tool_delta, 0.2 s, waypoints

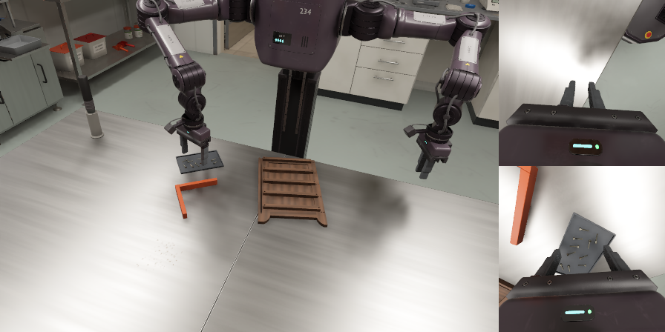R -156 694 968, -2 100 3, -78 -4 63, 83. L 558 642 850, 0 100 -1, 3 1 100, 24. Base. Camera 1490, 3 60 80, 100 -4 0

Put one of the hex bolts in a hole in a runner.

R511503497498499459460 L500500500 B500500500
